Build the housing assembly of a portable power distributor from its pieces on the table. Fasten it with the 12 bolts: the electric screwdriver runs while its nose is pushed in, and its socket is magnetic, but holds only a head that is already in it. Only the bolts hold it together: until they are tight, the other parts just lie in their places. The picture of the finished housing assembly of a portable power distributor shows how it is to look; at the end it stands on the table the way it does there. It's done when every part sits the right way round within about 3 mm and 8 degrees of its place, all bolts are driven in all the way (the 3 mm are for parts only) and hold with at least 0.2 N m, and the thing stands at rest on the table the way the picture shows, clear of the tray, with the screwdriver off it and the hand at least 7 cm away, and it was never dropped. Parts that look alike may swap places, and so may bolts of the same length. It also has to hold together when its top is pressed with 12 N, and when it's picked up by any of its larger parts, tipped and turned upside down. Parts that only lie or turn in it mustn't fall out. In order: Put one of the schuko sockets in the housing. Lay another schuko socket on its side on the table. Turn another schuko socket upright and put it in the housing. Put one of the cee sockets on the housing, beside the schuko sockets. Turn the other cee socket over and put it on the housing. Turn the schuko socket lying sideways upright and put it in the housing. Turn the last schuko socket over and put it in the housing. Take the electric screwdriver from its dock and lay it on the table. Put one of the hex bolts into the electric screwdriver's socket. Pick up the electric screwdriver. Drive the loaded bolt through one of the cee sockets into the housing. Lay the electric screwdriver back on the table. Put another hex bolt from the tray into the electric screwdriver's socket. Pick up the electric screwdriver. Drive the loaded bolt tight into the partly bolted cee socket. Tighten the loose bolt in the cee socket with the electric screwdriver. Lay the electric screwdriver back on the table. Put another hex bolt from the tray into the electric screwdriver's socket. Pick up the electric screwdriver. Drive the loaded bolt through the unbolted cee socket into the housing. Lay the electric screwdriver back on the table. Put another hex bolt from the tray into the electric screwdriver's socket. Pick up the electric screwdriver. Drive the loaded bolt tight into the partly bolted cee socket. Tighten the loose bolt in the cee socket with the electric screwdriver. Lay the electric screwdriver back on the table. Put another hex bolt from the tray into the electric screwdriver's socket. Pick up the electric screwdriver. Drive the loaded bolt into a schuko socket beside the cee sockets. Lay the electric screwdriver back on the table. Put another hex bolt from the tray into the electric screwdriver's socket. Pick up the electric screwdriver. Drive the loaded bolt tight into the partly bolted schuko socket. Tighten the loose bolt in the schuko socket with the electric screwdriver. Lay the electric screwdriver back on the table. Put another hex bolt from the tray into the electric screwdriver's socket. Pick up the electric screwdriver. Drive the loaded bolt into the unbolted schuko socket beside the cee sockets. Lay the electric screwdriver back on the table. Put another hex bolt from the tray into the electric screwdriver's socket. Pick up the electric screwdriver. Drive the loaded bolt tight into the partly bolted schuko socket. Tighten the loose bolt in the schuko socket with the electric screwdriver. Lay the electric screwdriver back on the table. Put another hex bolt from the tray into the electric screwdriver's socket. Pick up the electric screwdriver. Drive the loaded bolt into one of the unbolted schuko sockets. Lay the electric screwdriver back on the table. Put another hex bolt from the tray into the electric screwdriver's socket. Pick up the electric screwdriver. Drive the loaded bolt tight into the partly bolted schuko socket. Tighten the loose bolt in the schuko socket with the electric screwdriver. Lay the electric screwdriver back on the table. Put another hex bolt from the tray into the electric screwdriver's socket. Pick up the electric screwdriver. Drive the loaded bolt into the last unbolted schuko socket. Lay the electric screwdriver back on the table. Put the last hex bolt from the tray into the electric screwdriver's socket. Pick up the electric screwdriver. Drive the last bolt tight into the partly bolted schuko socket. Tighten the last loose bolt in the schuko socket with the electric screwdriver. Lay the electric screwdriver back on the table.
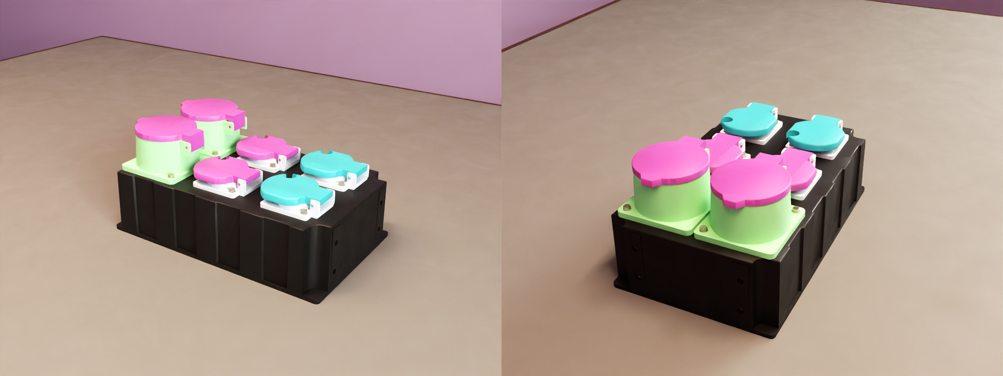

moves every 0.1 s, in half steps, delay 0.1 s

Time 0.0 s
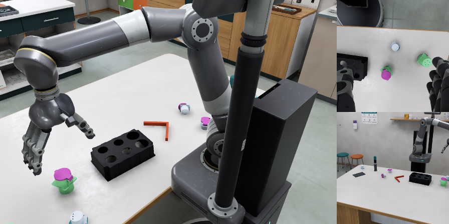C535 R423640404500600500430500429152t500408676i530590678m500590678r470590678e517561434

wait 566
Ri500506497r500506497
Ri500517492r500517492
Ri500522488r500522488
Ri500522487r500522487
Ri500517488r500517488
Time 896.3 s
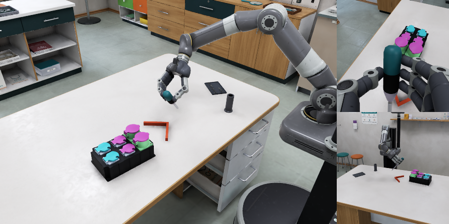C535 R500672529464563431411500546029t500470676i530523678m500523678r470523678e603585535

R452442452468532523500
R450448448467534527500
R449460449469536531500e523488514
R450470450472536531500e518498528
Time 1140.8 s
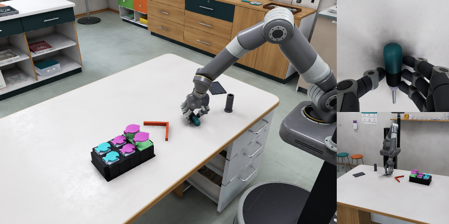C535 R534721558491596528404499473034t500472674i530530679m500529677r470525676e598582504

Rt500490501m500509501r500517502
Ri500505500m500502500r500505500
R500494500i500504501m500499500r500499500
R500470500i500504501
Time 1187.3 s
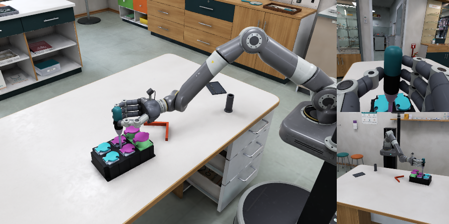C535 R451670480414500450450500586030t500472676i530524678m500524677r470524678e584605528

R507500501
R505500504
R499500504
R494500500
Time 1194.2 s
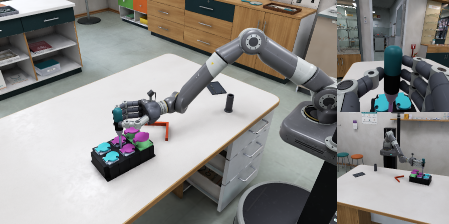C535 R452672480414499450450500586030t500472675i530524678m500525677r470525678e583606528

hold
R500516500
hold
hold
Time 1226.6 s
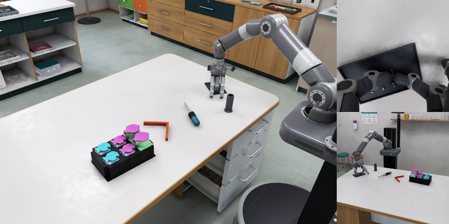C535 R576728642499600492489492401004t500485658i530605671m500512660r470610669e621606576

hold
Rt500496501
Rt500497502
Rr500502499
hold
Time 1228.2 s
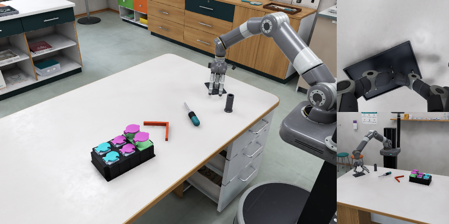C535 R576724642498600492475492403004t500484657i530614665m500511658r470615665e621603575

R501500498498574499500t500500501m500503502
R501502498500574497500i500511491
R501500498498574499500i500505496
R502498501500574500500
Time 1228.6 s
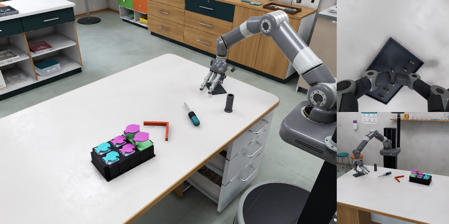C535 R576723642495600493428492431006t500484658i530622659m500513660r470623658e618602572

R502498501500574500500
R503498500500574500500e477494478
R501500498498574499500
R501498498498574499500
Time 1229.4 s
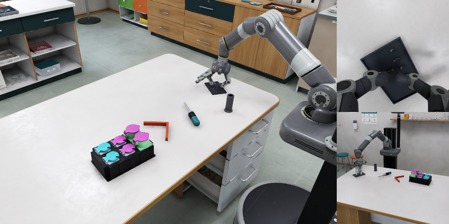C535 R577723642492600501408492538006t500484658i530625657m500513660r470624657e610600564

R500498500500572500500e468508473
R501500498500574500500
R501500498500574500500
R502498501500574500500
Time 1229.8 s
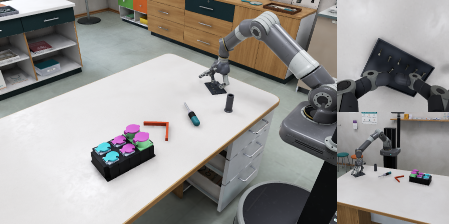C535 R577723642493600505449492586006t500484658i530625657m500513660r470624657e602601557

R502500501500574500500
R500500500500568500500
R500500500500552500500
R500500500502536501500
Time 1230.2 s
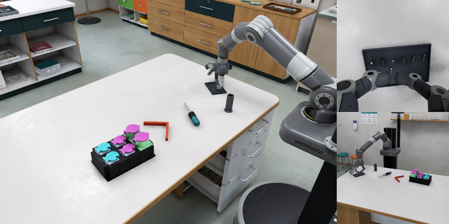C535 R577722642496600508495492600006t500484658i530625657m500513660r470624657e597604553

R500500500502518501500
R500500500500504500500
hold
R500500500
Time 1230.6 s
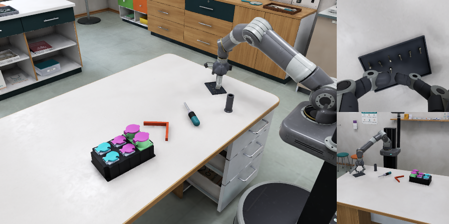C535 R577722642497600509512492599006t500484658i530625657m500513660r470624657e595605552

hold
hold
hold
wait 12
R500504500500492500500
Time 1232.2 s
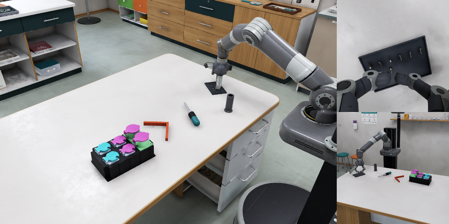C535 R577722642497600508511492599006t500484658i530625657m500513660r470624657e595605552

R502510501500482500500e502502507
R503516503500476500500
R502518501499474502500
R501518498499482502500
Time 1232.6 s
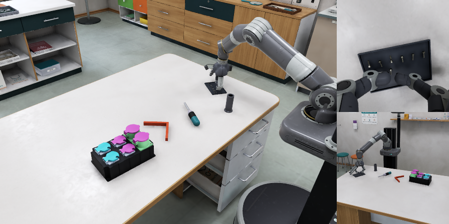C535 R578725643496600508497492600006t500484658i530625657m500513660r470624657e596605553

R503516500500492500500
R498514499
R498510499
R500508497
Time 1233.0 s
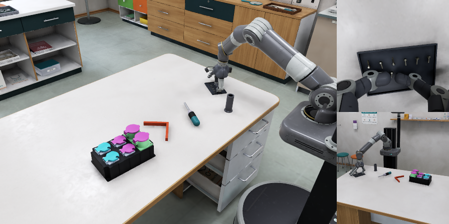C535 R578728643495600507491492599006t500484657i530625657m500513660r470624657e597606555

hold
R500506500
hold
Rt500498502
hold
Rt500498503
hold
Rt500502502m500496500
Rt500503501m500495500
Rt500504501m500495500
Rt500503501m500496500
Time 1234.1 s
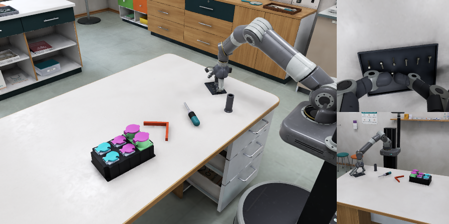C535 R578728642495600507491493599001t500487657i530625657m500511660r470624657e597606556

Rt500503501
Rt500499500m500497498
Rt500504497i500495505m500489494r500497503
Rt500508495i500493506m500483490r500493506
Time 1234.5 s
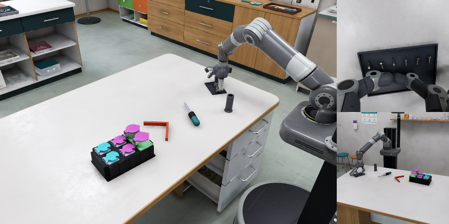C535 R578728642495600507491492599000t500489657i530624657m500509660r470624657e597606555

Rt500510495i500493506m500482489r500493506
R500500500i500492506r500492506
R500496500t500508496i500492506m500486492r500492506
R500490503t500506497i500492506m500490494r500492506
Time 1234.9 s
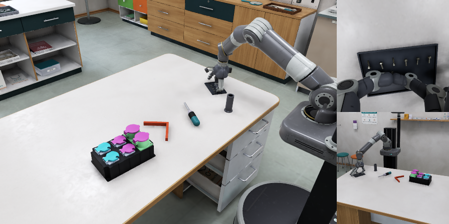C535 R578728642495600507491492599000t500489657i530617664m500506659r470617664e597606555

R500482503t500504498i500493505m500493496r500493504
Rt500501499i500498501m500497498r500499501
Ri500503498r500503498
R498500499
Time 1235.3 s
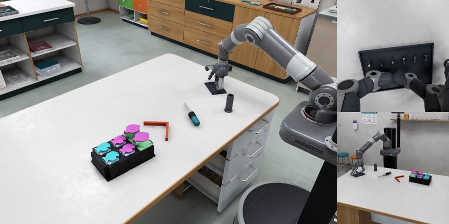C535 R578726643495600507491492599000t500489657i530609669m500506659r470610669e597605555

Rt500502499i500504497r500507495
Ri500504497
Rm500498499
Ri500502499r500505496
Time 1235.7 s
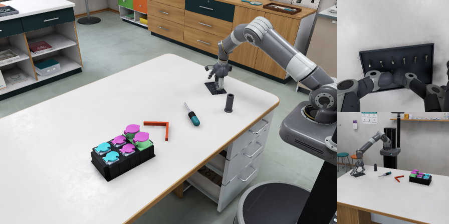C535 R578726643495600507491492599000t500489657i530613666m500506659r470614666e597605555

Ri500501499
Ri500502499
Ri500503498
Ri500500499
Ri500501499
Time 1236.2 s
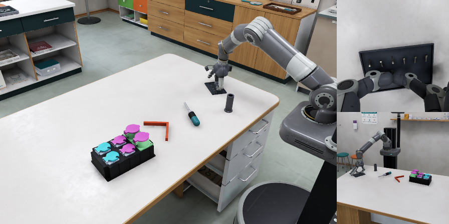C535 R578726643495600507491492599000t500489657i530618663m500506659r470618663e597605555

hold
Ri500505496
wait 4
Rt500502498
hold
hold
hold
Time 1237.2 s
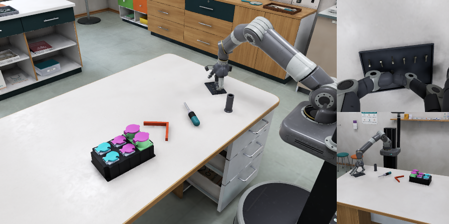C535 R578726643495600507491492599000t500489657i530617664m500506659r470618663e597605555

R497496497500498500500
R492494494502494501500i500502499r500500499
R482490485504482501500i500501499r500499500
R469486474506470500500i500499500r500499501
R454486461506454500500i500496503r500501500
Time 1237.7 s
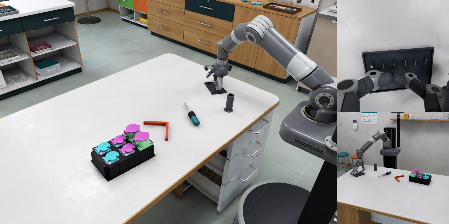C535 R575724641494599508485491598000t500489657i530617663m500506659r470615665e598603553

R440486450507442501500i500492505r500500499
R430490444510434503500t500502499i500492505m500499500r500499501e504470470
R422490440510430503500i500494504r500496503
R421490439509430505500i500496503m500500501r500495503
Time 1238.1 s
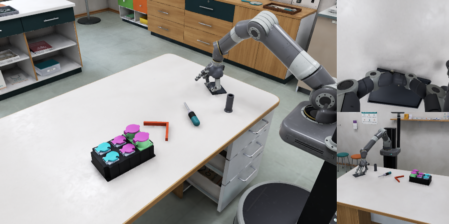C535 R561721629488599511440484579000t500489657i530609669m500506659r470614666e599595546

R421488439509430508500t500501499i500498501r500501499
R425488440508430509500i500500499
R427488441505430509500i500502498r500509493
R427492444502430510500i500503498
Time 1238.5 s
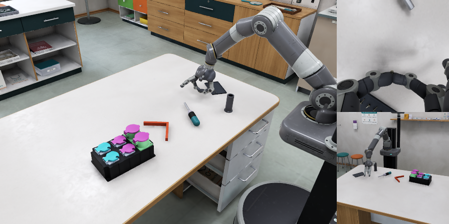C535 R545719617478597509412476541000t500489657i530606670m500507660r470609669e602591545

R424496444504430511500i500503498m500500499r500506495
R431506448501436511500t500502499i500503499m500499499
R441514456499448510500r500507495
R458518470499462507500i500501499m500499500e490524521
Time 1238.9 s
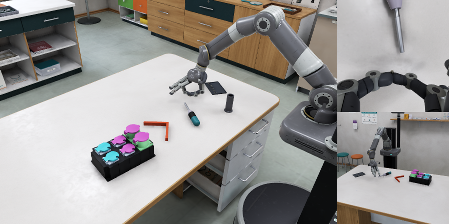C535 R529718604469595498405469491000t500489657i530610668m500507660r470610669e605592550

R474522481499474504500
R486522488499486504500i500501499
R497520497
R501512498
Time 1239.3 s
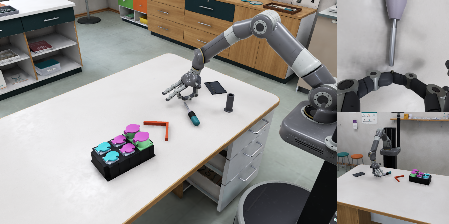C535 R522723599467594491411466470000t500489657i530612667m500507660r470617664e603597554

hold
hold
hold
hold
hold
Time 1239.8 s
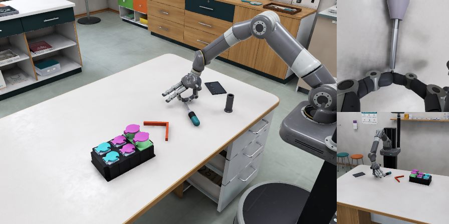C535 R522724599467594491411465471000t500489657i530612666m500507660r470617664e603598555

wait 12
R500500497498502499500
R501502496498504499500
R502502494498504499500
R502500494
R502498494
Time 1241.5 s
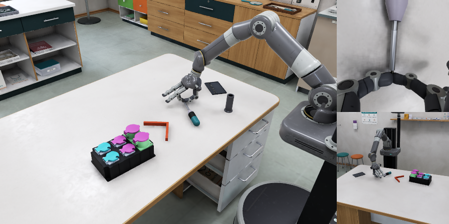C535 R522725598467594490410466473000t500489657i530612666m500507660r470617664e603597554

R501500496
R500502497499500507500
R501502498496500515500
R504500501493500518500
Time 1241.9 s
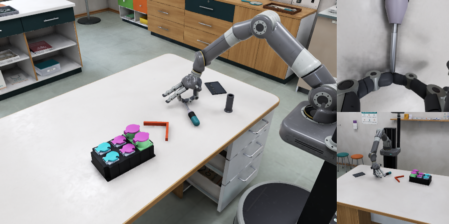C535 R522725597465593490411464474000t500489657i530612666m500507660r470617664e604597555

R503498500496500517500
R501498498498500512500
hold
R499500502
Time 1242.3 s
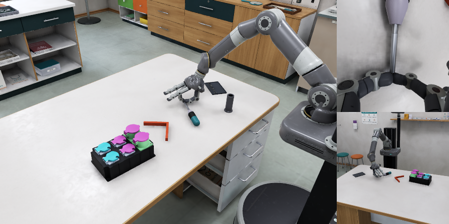C535 R523725597455588488415453475000t500489657i530612666m500507660r470617664e610596561

R499500504
R499500507
R498498509
R498498509
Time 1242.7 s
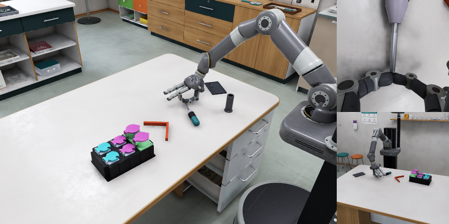C535 R523725598455588487415453475000t500489657i530612666m500507660r470617664e610597561

R496500507
Rt500501500m500498499
hold
hold
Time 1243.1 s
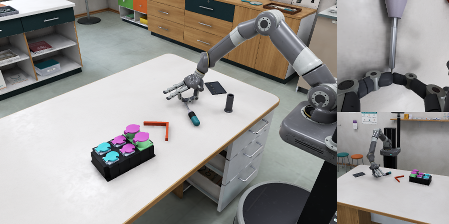C535 R522725599455588487415453475000t500489657i530612666m500506660r470617664e610597562

hold
hold
hold
hold
